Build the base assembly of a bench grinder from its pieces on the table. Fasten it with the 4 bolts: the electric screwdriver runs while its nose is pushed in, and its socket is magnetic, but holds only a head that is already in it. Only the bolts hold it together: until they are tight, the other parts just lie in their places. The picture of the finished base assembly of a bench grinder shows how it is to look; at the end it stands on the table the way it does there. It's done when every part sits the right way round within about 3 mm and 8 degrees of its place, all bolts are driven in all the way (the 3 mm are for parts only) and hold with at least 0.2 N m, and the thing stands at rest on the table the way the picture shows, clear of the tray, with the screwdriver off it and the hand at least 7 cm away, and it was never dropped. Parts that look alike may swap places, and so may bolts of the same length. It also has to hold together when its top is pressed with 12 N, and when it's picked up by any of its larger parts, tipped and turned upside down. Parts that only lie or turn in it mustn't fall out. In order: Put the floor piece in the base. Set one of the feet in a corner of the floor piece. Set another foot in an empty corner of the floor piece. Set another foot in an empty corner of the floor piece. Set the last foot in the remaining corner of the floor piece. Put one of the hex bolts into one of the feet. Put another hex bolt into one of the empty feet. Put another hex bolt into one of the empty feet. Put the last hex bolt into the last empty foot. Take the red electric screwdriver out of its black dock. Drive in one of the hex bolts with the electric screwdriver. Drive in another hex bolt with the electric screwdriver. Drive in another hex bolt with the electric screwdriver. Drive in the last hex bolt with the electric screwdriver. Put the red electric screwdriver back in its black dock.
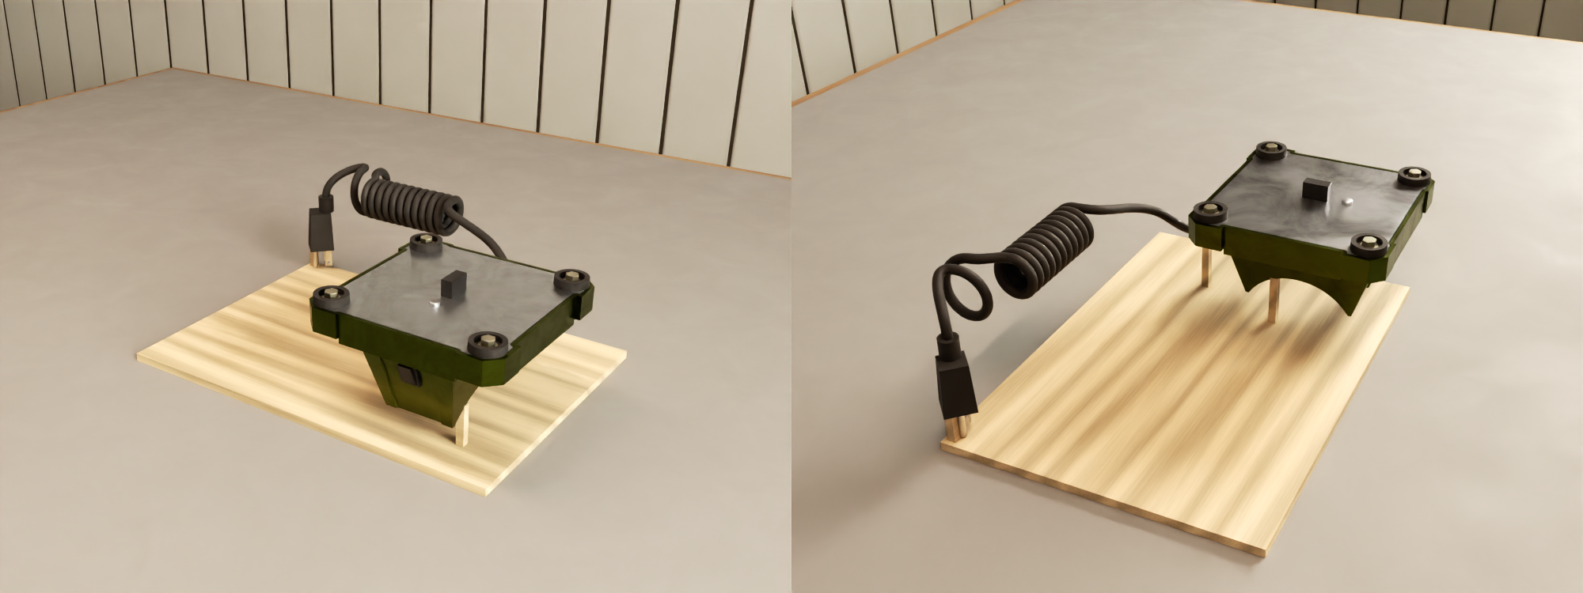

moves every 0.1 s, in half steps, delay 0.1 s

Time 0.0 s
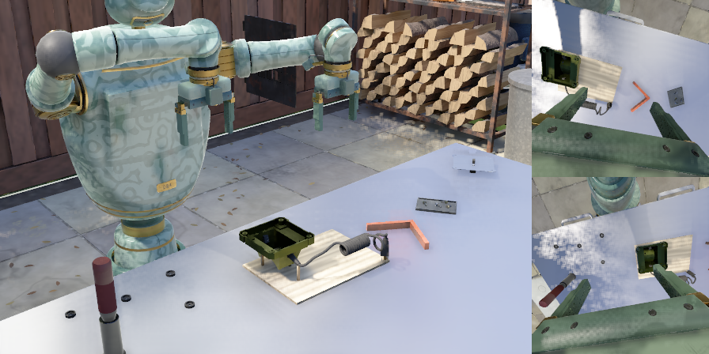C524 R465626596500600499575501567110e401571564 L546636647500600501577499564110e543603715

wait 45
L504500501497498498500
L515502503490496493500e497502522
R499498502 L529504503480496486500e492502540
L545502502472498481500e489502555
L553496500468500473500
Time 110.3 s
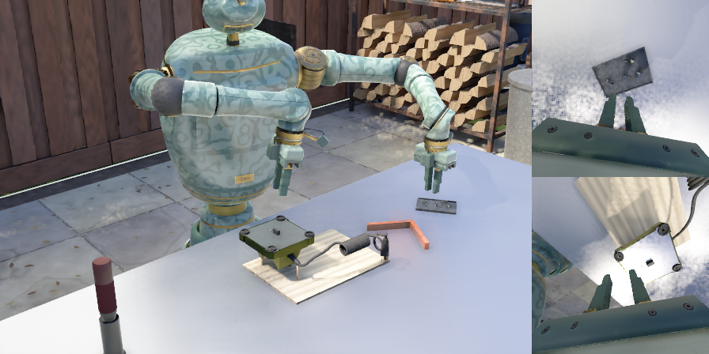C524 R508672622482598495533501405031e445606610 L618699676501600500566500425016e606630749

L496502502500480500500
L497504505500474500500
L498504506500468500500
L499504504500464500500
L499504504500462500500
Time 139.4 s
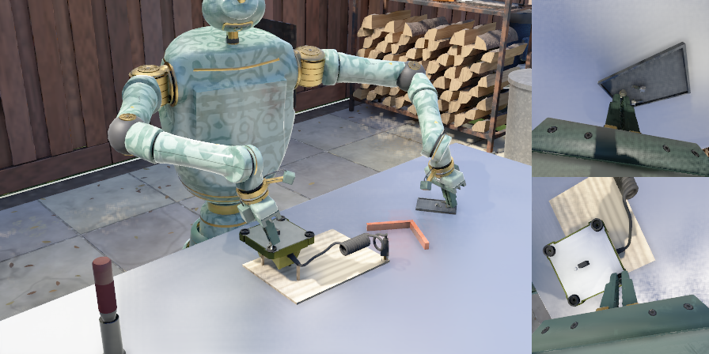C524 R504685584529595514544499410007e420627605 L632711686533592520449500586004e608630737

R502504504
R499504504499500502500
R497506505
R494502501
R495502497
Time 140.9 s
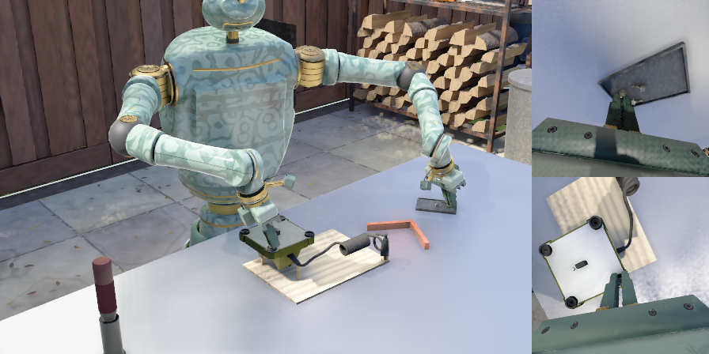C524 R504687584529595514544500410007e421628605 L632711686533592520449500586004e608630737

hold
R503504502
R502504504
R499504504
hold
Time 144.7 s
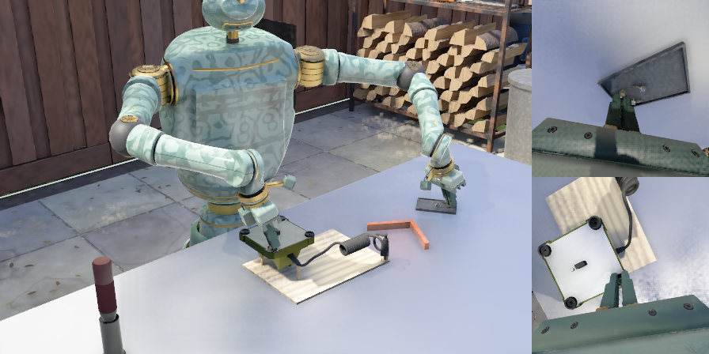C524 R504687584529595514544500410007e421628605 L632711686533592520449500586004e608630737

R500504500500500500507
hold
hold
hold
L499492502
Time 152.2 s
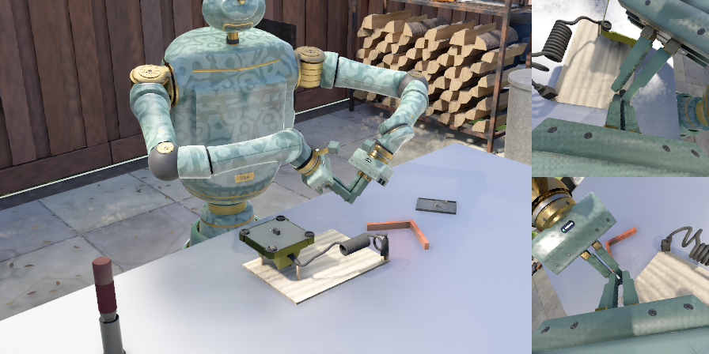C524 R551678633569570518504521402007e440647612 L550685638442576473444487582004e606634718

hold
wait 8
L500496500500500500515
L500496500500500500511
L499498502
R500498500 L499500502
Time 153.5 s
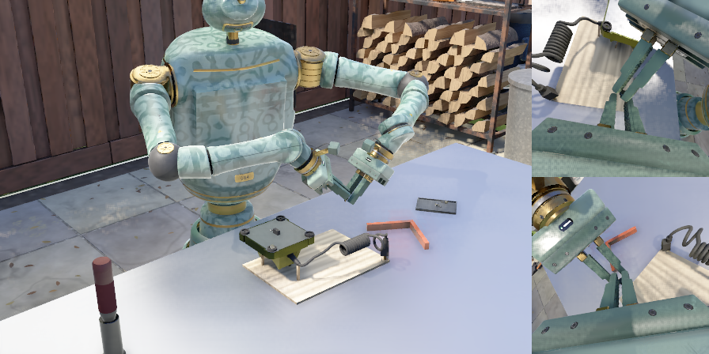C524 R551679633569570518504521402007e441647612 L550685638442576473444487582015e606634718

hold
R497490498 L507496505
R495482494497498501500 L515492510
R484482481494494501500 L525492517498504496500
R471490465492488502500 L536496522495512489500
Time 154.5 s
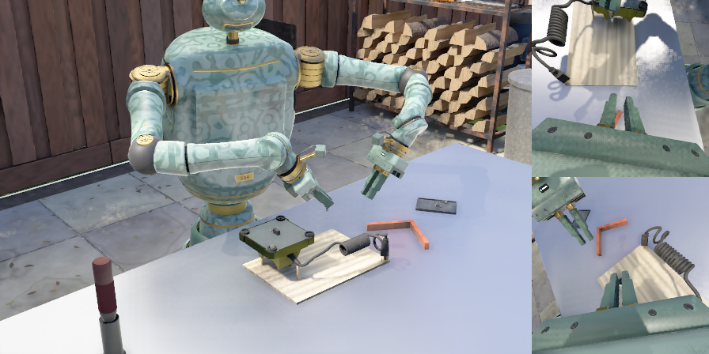C524 R535678614561575525528508404007e428640607 L568687649451584477463504593015e607631729

R435508429486470503500 L557518537493530478500
R444506437488472504500 L557516537493530478500
R454506447489476502500 L556516539493530478500
R467506460493482500500 L556516539494530477500
R476506471494488501500 L556518536496532478500
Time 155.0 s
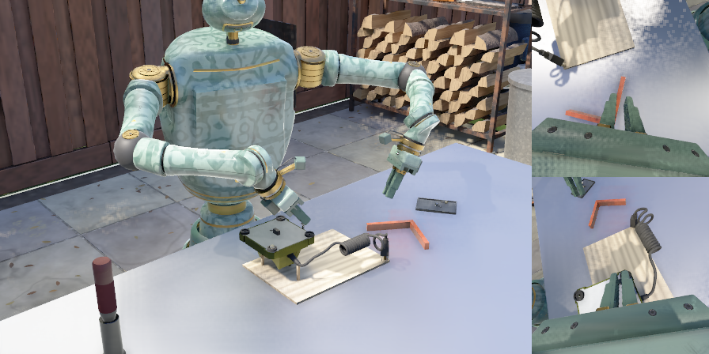C524 R521680599554578531549500413007e422637606 L584692658463591483492515599015e608630736

R489506488496492502500 L558518535498532479500
R501506498497496501500 L560516536496532481500
R505504503 L559516538496532481500
L557518537499532480500
L557518537501532481500
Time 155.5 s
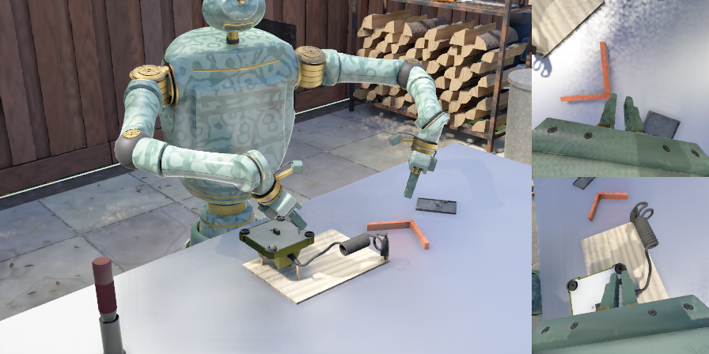C524 R520681597552579531553498415007e423636606 L601697667476597489524517596015e607630742

L558518535501534481500
L560518536501534481500
L557518537502534482504
L556516536504532483500
L552514533504530483497
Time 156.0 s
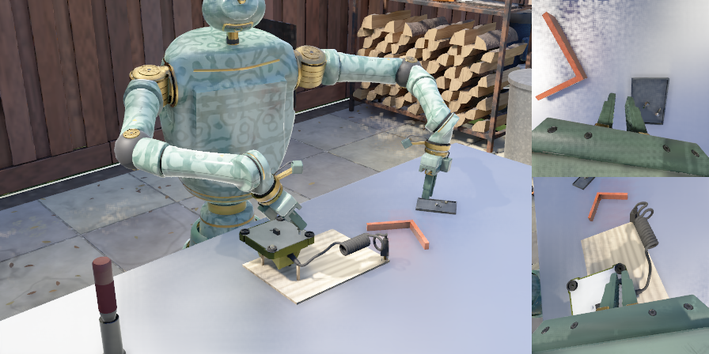C524 R520681597553579531553498415007e423637606 L617701676490599496555509583019e607629745

L547512530503528485500
L540510527504524488500
L530510520504518491500
L520510514502512494500
L512512508502508497500
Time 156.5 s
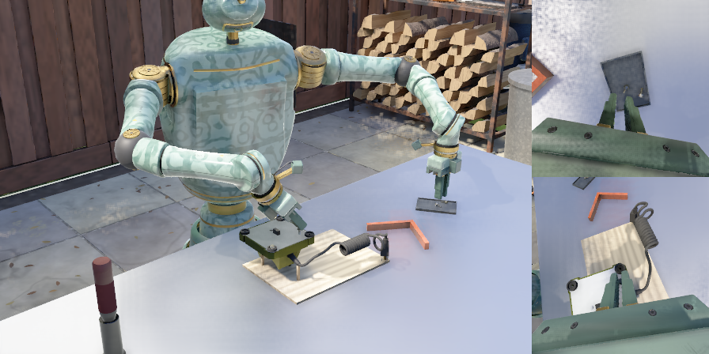C524 R520681597552579531553499415007e423637606 L627704681499600500571501570016e606629747

L507514505
L502510501
hold
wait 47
R502498501 L500500500
R507498505 L500508500
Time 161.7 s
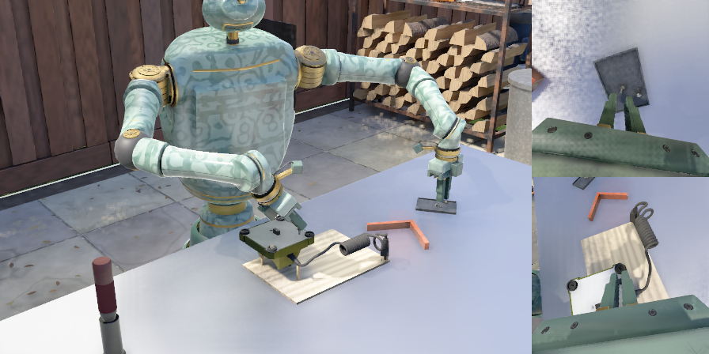C524 R520681597553579531553499415007e423636606 L628706681500600501572500569016e607630747

R510500510 L501516503498500499503
R514502512 L501522503e501498496
R516502511 L499526504500500500495
R518500510 L499522502
R516500511 L499516502
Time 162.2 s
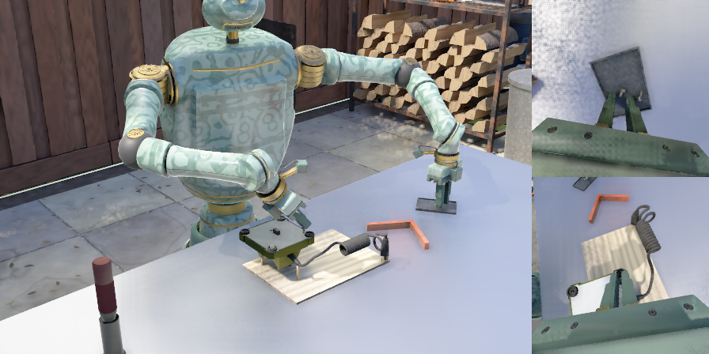C524 R523682599552579531553499415007e426637606 L628712682500600501572500569014e607631745

R513504509 L500506500
R507510507
R502508504
hold
hold
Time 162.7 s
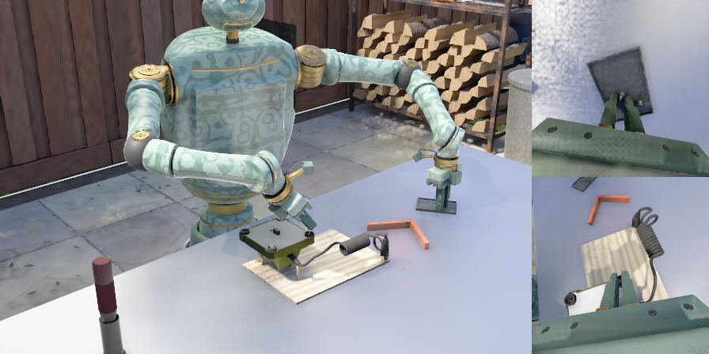C524 R526683601552579531552499415007e428638607 L628713682500600501572500569014e607631745

L499500502500500500486
hold
hold
L500500500
hold
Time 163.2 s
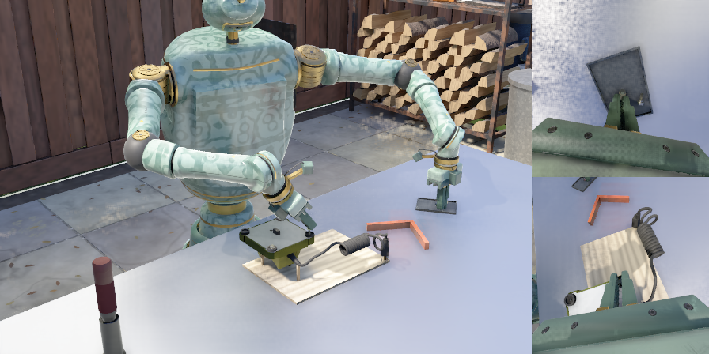C524 R526683601552579531553499415007e428638607 L628713682500600501572500569004e607631745

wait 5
R500500500
R502502501499500502500
R502504501
R502504501
R501504503
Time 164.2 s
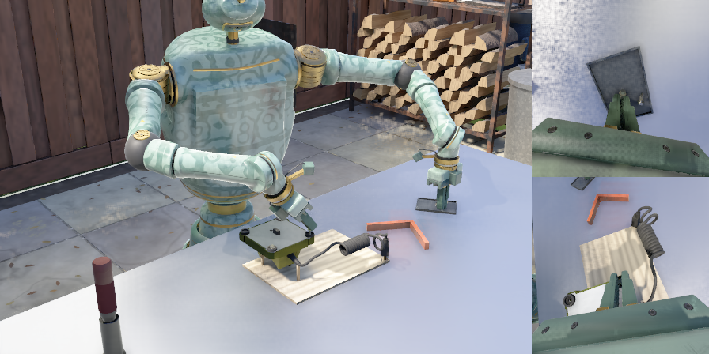C524 R526684601552580531553499415007e428638607 L628713682500600500572500569004e607631745

R498506503
R496504502
R496500499
R498500496
R503502495
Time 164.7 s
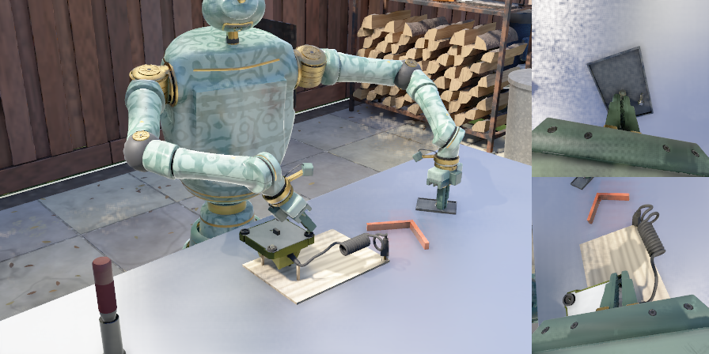C524 R526685601552580531553498415007e428638607 L628713682500600500572500569004e607631745

R504504498
R504504501
R502504504
R499504504
R496504502
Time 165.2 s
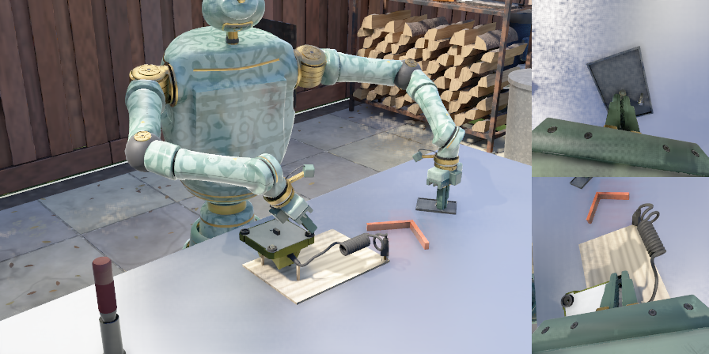C524 R526686601552580531552498415007e428639607 L628713682500600501572500569004e607631745

R494502501
R497504498
R499504497
R499506497
R503506499
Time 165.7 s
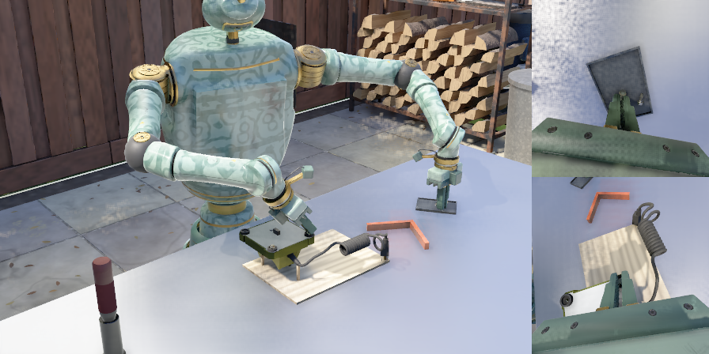C524 R526686601552579531553499415007e428639607 L628713682500600500572500569004e607631745

R503504499
R502504501
R499504502
hold
R498504499
hold
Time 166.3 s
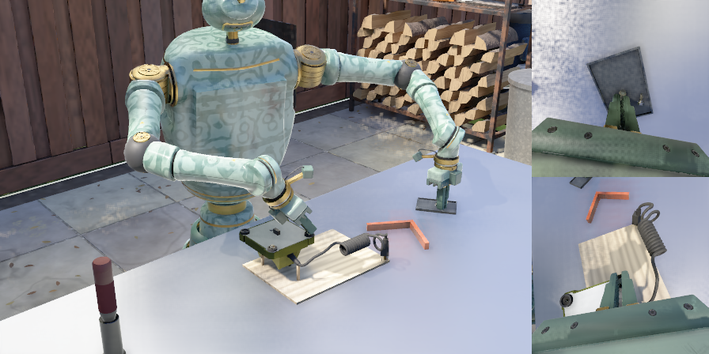C524 R526686601552580531553498415007e428639607 L628713682500600501572500569004e607631745

R500504500
hold
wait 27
R500504500500500500515
R500504500500500500507
hold
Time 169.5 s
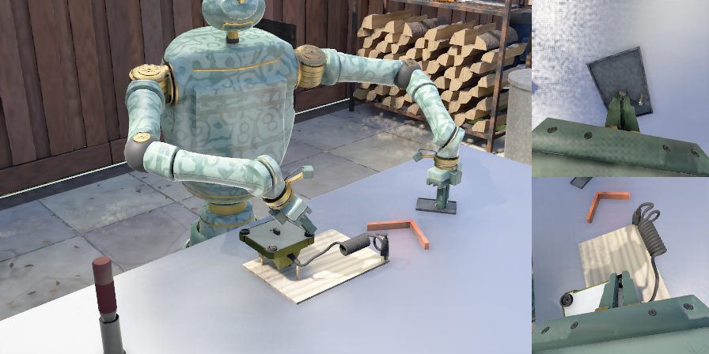C524 R526687601552579531553498415014e428639607 L628713682500600501572500569004e607631745

hold
hold
L500492500
L498482499
L489470495501496503500
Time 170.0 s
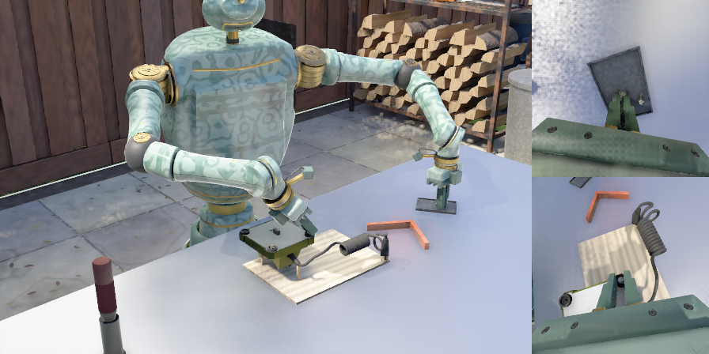C524 R526687601552580531553498415014e428639607 L628711682500600500572500569004e607631746

L477460487500492507500
L462464471500486514500
L446476458501482520500
L433484446503478524500
L428486443504476527500
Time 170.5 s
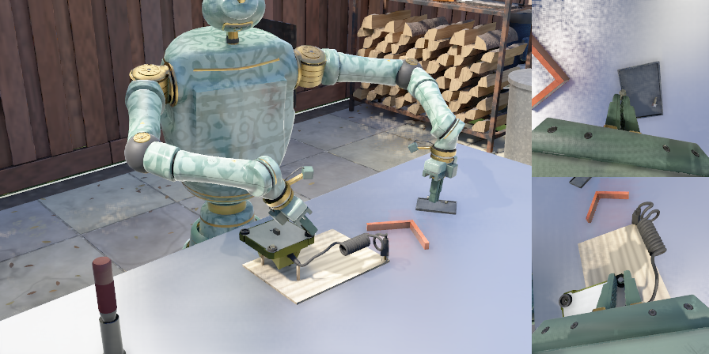C524 R526687601552580531553498415014e428639607 L617704674486599501561508579004e607631741

L425486443504474527500
L425486443505474528500
R501494503 L422484444505476528500
R501486503500500500503 L422484444508476527500e498504450
R510478514499502497500 L425484443508476527500
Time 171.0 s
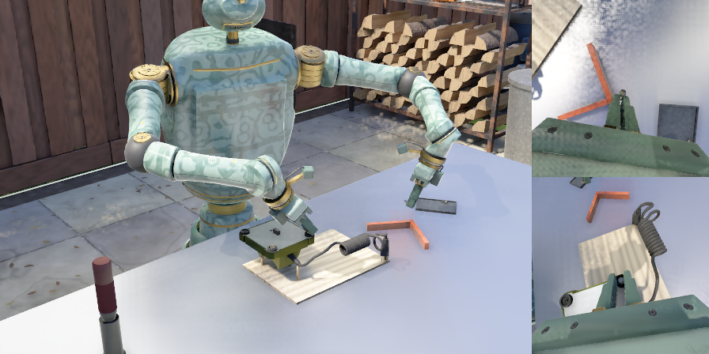C524 R526686601552580531553498415017e428639607 L596701659462593500538516591004e607633727

R522478528497502493505 L425484443509476526500
R537484542494502491500 L423484442511478527500
R548490557492504487506 L423482442512478528500
R557492566491506484500 L428482446512478528500
R561492571491506482505 L430480450512480525500
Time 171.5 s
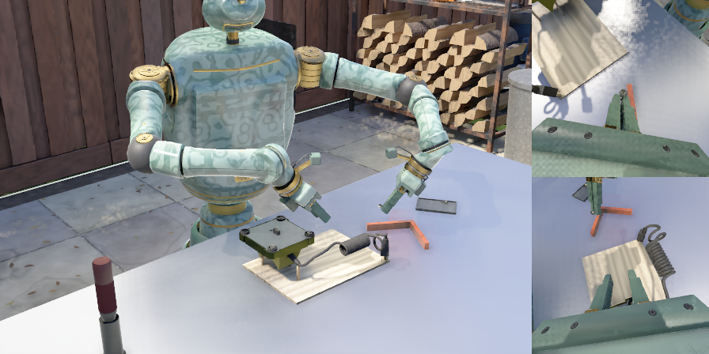C524 R537682613560576525549489414028e431640608 L575697644440580500514511598004e604636713

R561492571490506483500 L439482455511484522500
R557492566491506484503 L448486462509486518500
R548492557493504485500 L460490470508490513500
R539494549494504488500 L470492477506492509500
R531496536494504491500 L480492484504494508500
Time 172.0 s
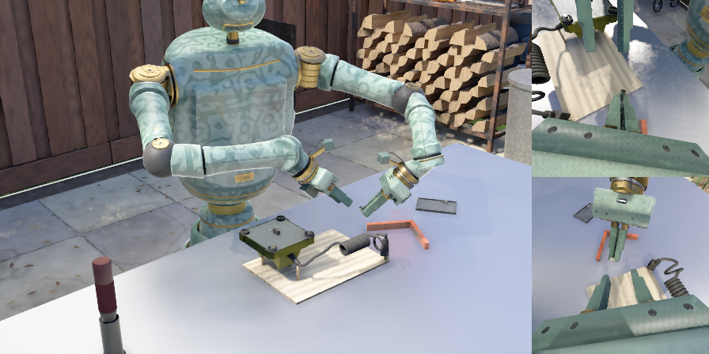C524 R551680629571569516543476413036e439644610 L562694635429570499502503600004e600639703

R526502525496502495500 L488496489503496507500
R519506515498500496500 L493498495
R511510505499500497505
hold
R500502500 L500498500
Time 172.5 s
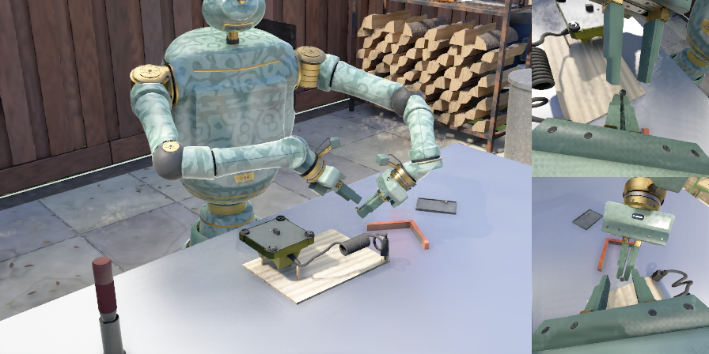C524 R555682633573567514541474413041e443646612 L560693633427568498500502600004e599639702

R500500500500500500497
hold
hold
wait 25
R499500502498500499488
R503506502497500501500
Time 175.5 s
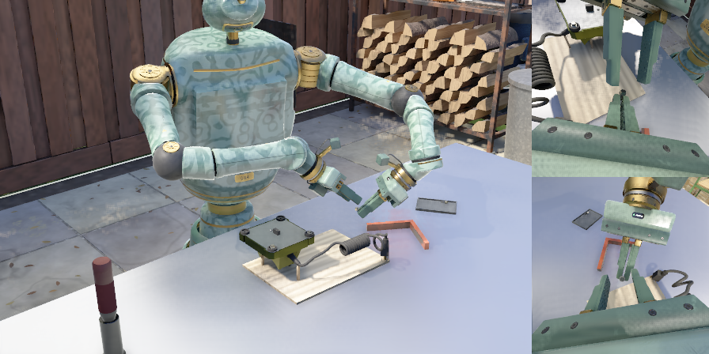C524 R555682633573567514541473413029e443647612 L560693633427568499500502600004e599639702

R506512502497500501487
R507514500496500499500
R507514500
R506510502
R504508501
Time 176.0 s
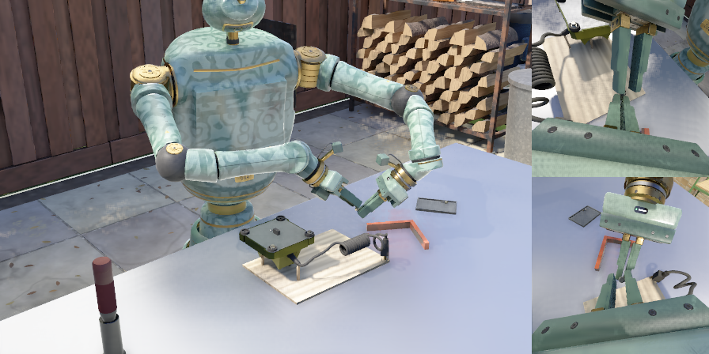C524 R557686633573567512541471414016e445648613 L560693633427568499500502600004e599639702

hold
hold
R499498502500500500493
hold
hold
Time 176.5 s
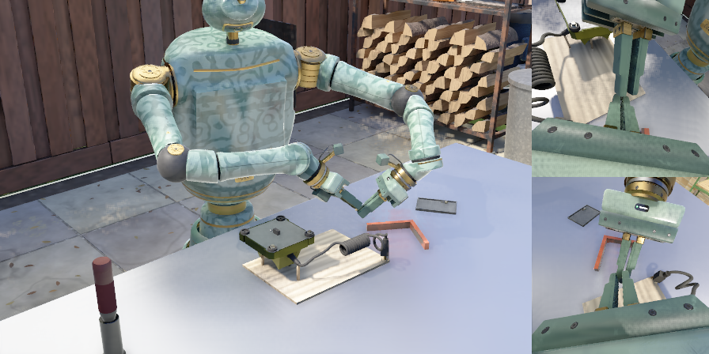C524 R558686633573567512541471414008e445648614 L560693633427568499500502600004e599639702

R502500501
R503504502
R502504501
hold
R500502500500500500491
hold
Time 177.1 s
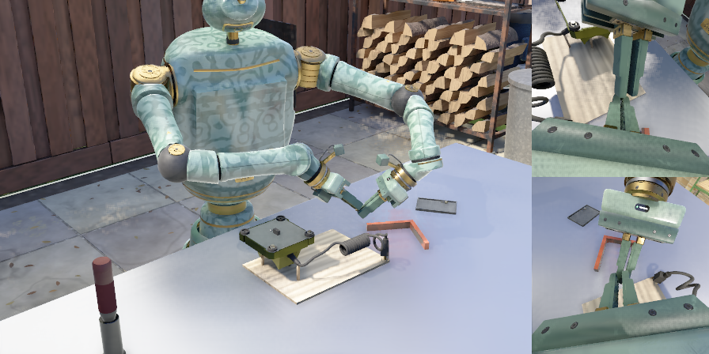C524 R558687633573567513541471414007e445649614 L560693633427569498500502600004e599639702

hold
hold
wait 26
L499498502500500500514
L499498502500500500511
hold
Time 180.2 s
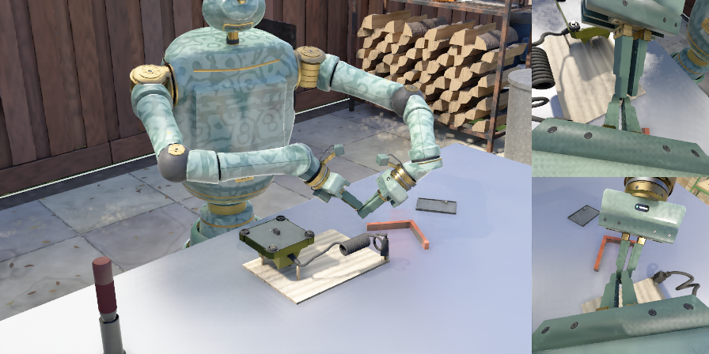C524 R558687633573567513541471414007e446649614 L560693633427569498500502600015e599639702

R496494502 L506496502
R490486500 L516492501
R475478497499500504500 L522486503
R460474494500502510500 L523482501
R442472489503502514500 L516482501
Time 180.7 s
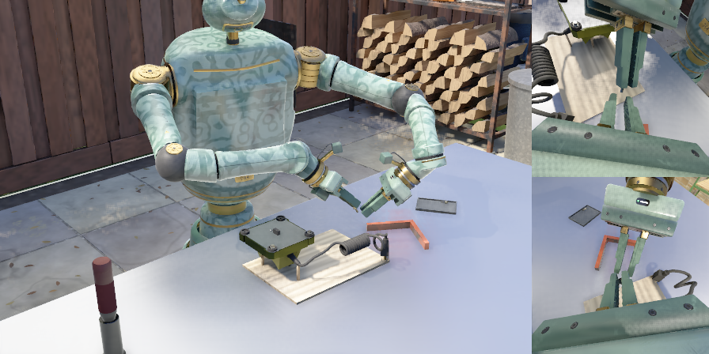C524 R553683632571569512541472413007e442645612 L564691633427569499500502600015e600638702

R424470484505504521500 L506484502e502502504
R412470480505504525500 L502488501
R405472479504504529500
R399482477506506531500
R396494475505508532500
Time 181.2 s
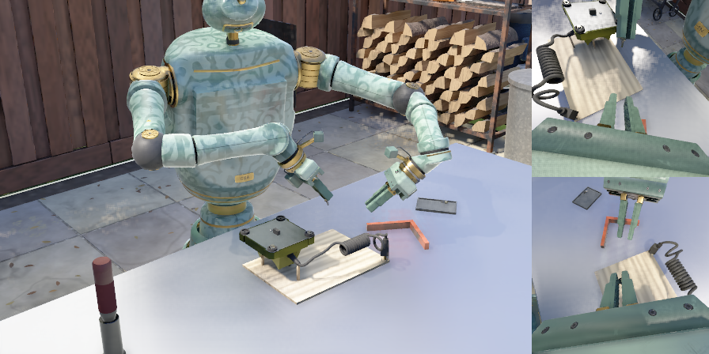C524 R533677627557581512542483411007e428633606 L565688633427569498500502600015e600638703

R399506474503506531500
R407514477502506528500
R418518482503506524500
R430516486501504520500
R446516490501504516500
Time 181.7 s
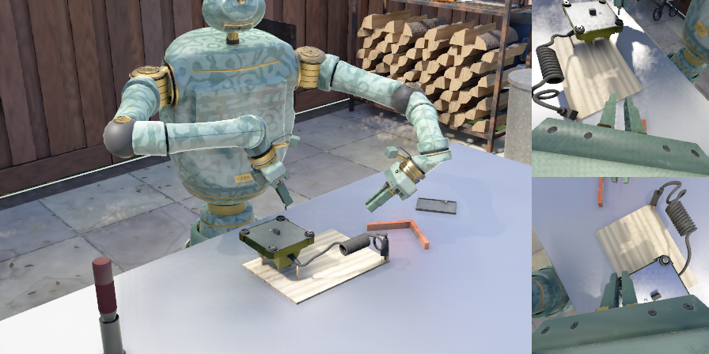C524 R508680621536593511539496408007e414627605 L565688633427569499500502600015e600638703

R463514494501502513500
R482510498500502507500
R499506502499502504500
R505504503
hold
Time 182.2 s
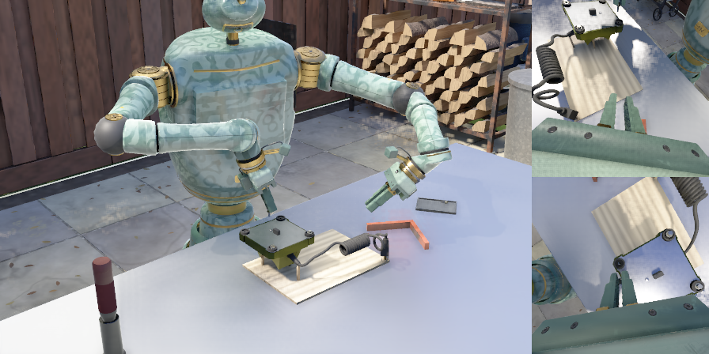C524 R503683620530595511537499407007e414626605 L565688633427569499500502600015e600638703

hold
hold
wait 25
R505500503
R513502506
R523502509
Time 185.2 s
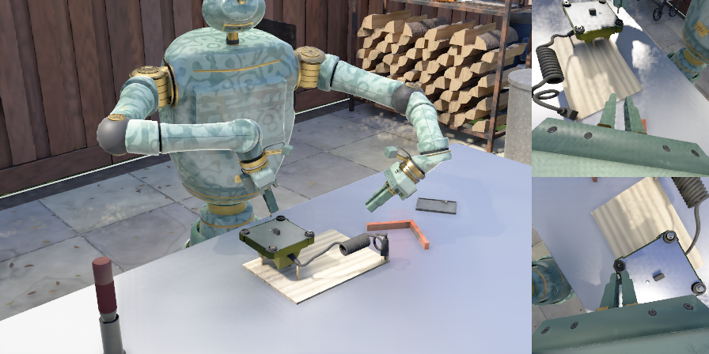C524 R505683621530595511537499407007e415627605 L565688633427569499500502600015e600638703

R528502512
R525506510
R514510507501500498500
R507508505
hold
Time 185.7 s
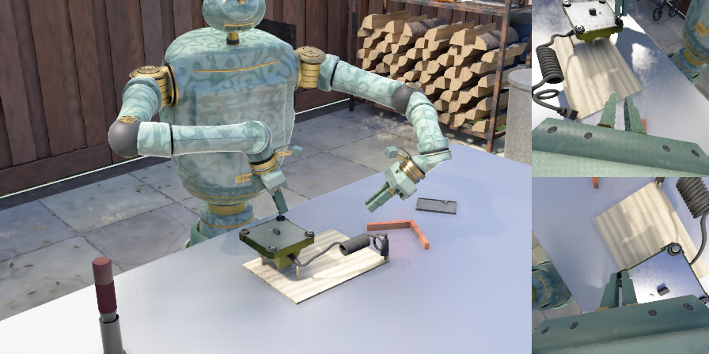C524 R510685623530595512537500407007e420628605 L565688633427569499500502600015e600638703

hold
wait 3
R498502499
R500504500
R502504501
R501502503
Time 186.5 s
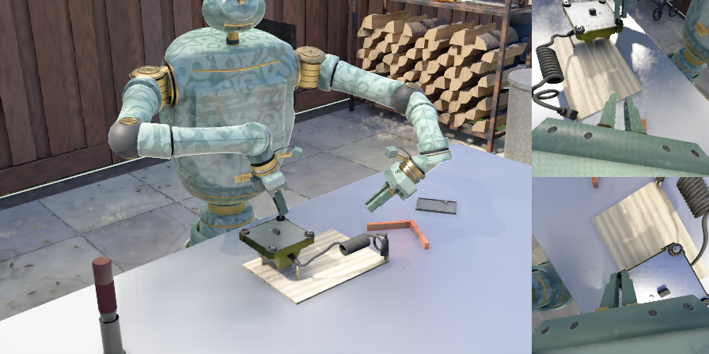C524 R510686623530595512537500407007e421629605 L565688633427569499500502600015e600638703

R497502505
R495504504
R493504500
R494504498
R499504497501500503500
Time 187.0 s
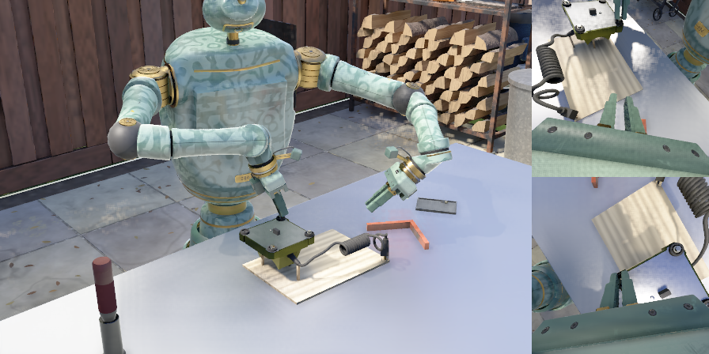C524 R510687623531594512537499407007e420630605 L565689634427569499500502600015e600638703

R501504498
R503502502
R501502506
R498504506
R495504504
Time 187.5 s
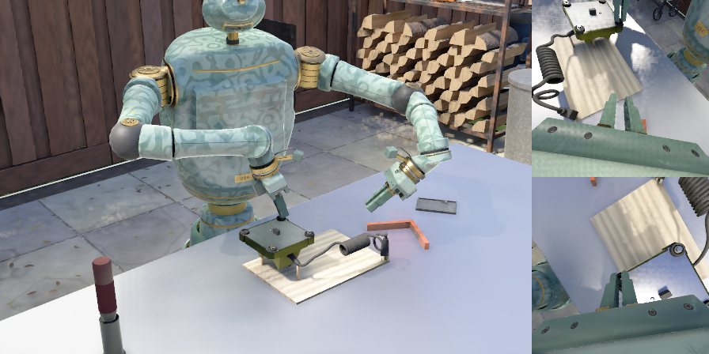C524 R510687623530595511537499407007e421630605 L565689633427569499500502600015e600638703

R493504503
R494502501
R497504498
R499504497
R500504500
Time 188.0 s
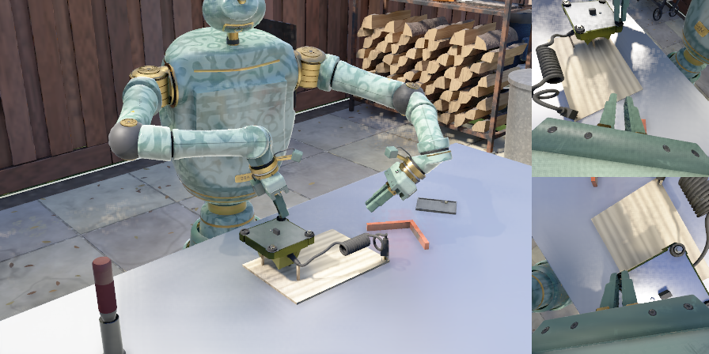C524 R510687623530595512538500407007e421630605 L565688634427569498500502600015e600638703

R502504501
R501504503
R498504503
hold
R497504501
